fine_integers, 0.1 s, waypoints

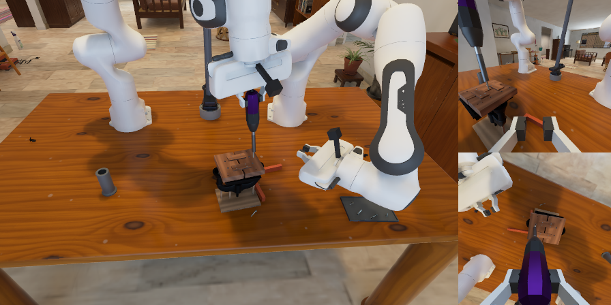R 531 105 358, 0 10 -100, 37 -92 -9, 32. L 525 271 183, -71 -71 0, -71 71 0, 20. Camera 1118 3 669, -78 6 -63, 7 100 1
53061,10471,35821,-29894,-5787,-330,3236,52506,27105,18281,6126,-14786,6176,1981

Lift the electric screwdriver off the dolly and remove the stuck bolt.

53049,10471,35930,-29995,-5660,-201,2339,50931,26916,18275,6150,-14818,6150,1982
